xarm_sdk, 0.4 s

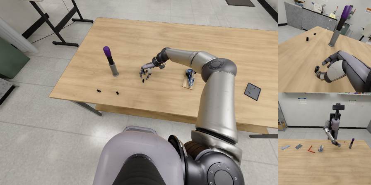R 486 25 36, -50 10 -86, 19 98 0, 14, tips 13 21 104, 13 58 105, 6 36 63, -8 34 55. Base. Head 8 64. Camera 113 7 566, 43 6 -90, 14 -99 0
arm.set_servo_cartesian([486.5, 24.6, 35.6, -179.9, -30.5, 168.7])
arm.set_gripper_position(143)
arm.move_thumb(12.9, 20.9, 104.2)
arm.move_index(12.9, 58.0, 105.4)
arm.move_middle(5.6, 36.2, 62.6)
arm.move_ring(-8.5, 33.8, 55.1)
base.move(0.0, 0.0, 0.0)
head.move(7.9, 64.0)

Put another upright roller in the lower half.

arm.set_servo_cartesian([486.6, 27.2, 47.6, -180.1, -6.0, 168.7])
arm.set_gripper_position(146)
arm.move_thumb(13.0, 20.7, 104.2)
arm.move_index(12.1, 58.0, 105.5)
arm.move_middle(5.6, 36.2, 62.7)
arm.move_ring(-8.5, 33.8, 55.2)
base.move(0.0, -0.1, 0.0)
